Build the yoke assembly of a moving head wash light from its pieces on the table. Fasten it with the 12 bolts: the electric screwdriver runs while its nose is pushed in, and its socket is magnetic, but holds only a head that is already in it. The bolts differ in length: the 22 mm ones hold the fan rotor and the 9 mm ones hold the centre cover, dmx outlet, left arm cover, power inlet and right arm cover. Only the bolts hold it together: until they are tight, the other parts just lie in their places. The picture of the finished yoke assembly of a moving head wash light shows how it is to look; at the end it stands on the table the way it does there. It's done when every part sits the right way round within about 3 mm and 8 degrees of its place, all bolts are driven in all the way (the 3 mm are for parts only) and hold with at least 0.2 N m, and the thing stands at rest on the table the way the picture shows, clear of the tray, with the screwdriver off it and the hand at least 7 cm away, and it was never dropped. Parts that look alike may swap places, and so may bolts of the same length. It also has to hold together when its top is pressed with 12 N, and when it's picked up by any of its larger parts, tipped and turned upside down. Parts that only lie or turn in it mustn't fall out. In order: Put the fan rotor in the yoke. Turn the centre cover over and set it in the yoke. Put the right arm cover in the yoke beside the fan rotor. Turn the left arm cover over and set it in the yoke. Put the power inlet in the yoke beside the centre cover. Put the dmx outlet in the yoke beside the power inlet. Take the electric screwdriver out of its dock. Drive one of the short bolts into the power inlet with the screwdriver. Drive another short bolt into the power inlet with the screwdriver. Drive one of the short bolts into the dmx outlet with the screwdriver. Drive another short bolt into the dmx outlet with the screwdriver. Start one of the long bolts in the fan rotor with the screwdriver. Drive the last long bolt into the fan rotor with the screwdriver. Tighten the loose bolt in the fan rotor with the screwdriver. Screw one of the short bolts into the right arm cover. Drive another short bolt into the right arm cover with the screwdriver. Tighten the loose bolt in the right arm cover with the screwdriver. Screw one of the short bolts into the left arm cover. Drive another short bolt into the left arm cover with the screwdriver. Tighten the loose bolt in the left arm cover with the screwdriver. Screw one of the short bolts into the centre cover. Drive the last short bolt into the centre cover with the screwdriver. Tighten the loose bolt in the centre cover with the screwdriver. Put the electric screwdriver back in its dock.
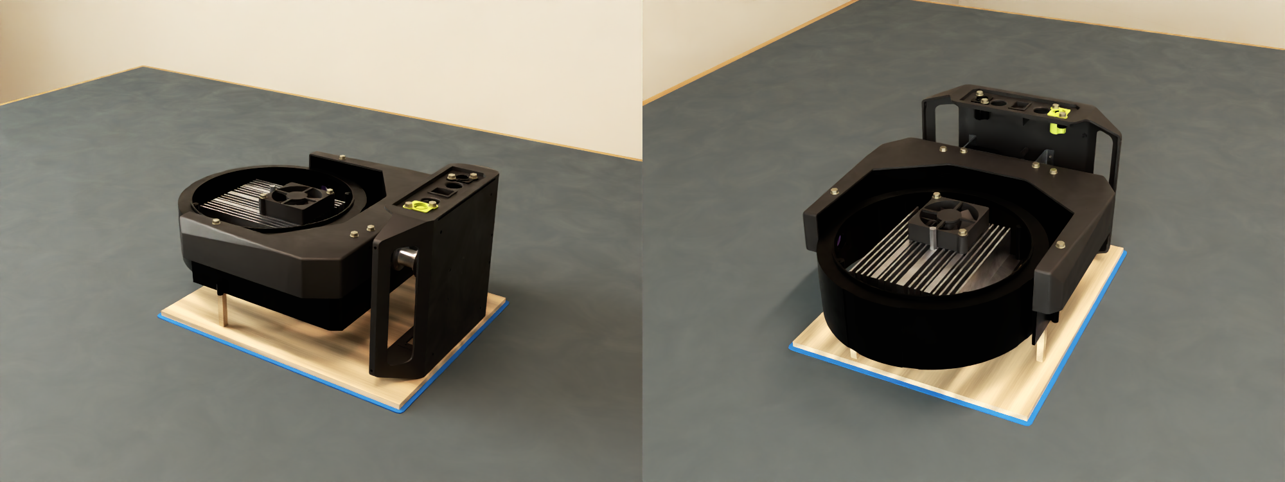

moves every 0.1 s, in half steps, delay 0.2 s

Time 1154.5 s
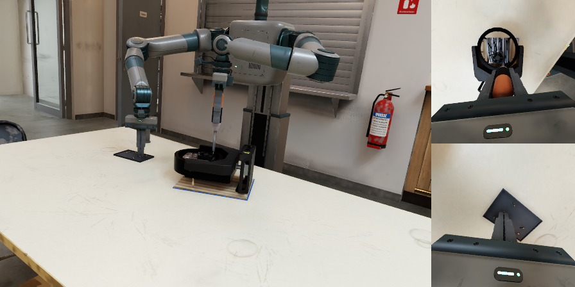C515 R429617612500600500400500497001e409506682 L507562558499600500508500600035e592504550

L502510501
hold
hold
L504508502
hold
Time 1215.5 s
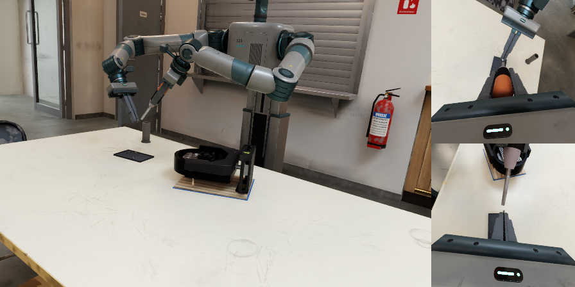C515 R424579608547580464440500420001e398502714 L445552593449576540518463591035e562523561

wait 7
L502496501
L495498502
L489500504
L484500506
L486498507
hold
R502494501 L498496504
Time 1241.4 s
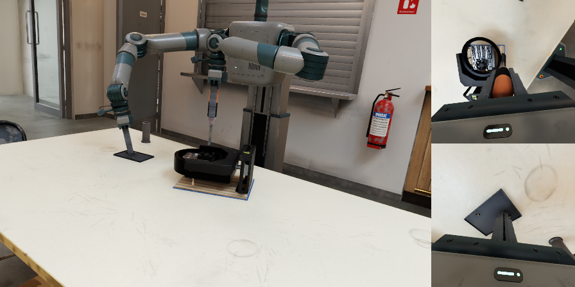C515 R417617619522597506473501596001e406501685 L503561578499600501507500600035e583504551

hold
L501506503
hold
L500506500
L502506501
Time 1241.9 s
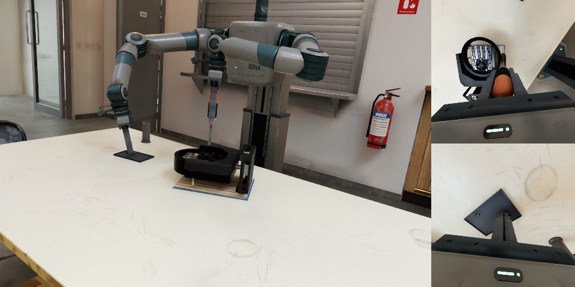C515 R417617619522597506473501596001e406501685 L503561578499600500507500600035e583504551

L504506502
L504508502
hold
hold
L501506503
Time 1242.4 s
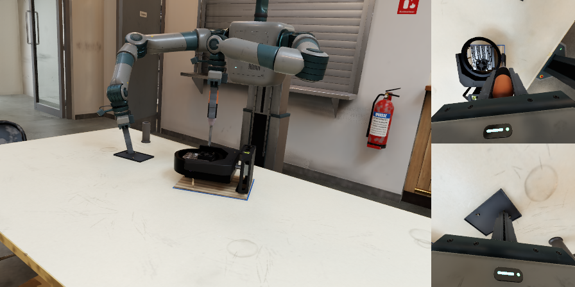C515 R417617619522597506473501596001e406501685 L503562578499600501507499600035e583504551

hold
L501508503
hold
hold
hold
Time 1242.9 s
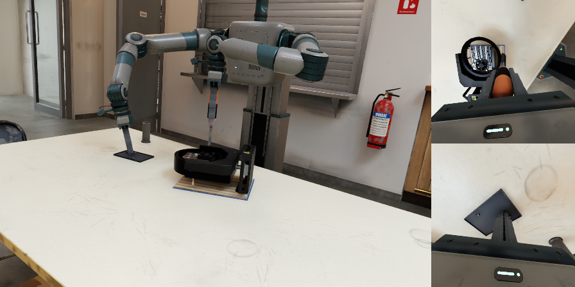C515 R417617619522597506473501596001e406501685 L503562578499600501507499600035e583505551

hold
hold
hold
L501508503
hold
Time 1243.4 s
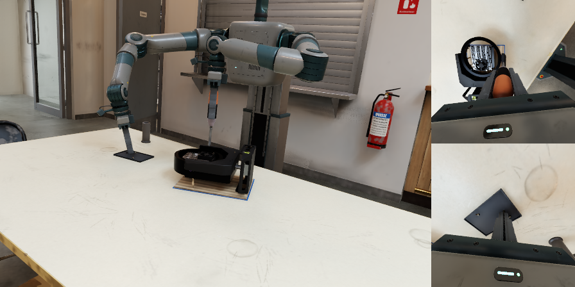C515 R417617619522597506473501596001e406501685 L503562578499600501507499600035e583505551

hold
hold
hold
hold
L504508502
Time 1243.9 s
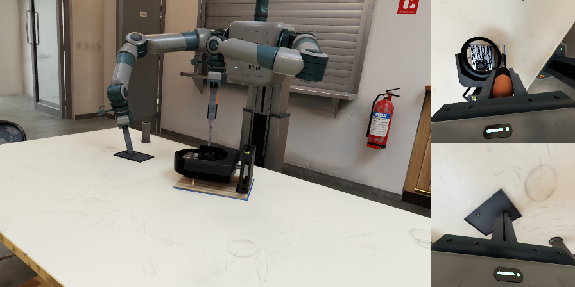C515 R417617619522597506473501596001e406501685 L503562578499600501507500600035e583505551

hold
hold
hold
hold
hold
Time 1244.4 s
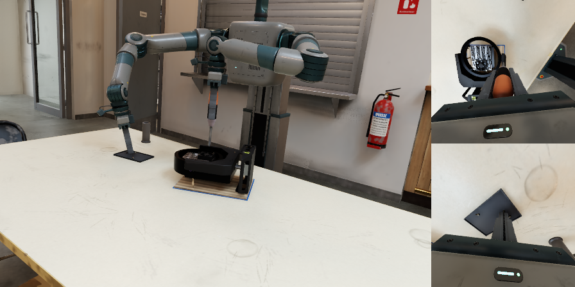C515 R417617619522597506473501596001e406501685 L503562578499600501507499600035e583505551

hold
hold
Le495546511
R502494501 L501504503
R502486501 L503496503e496520505
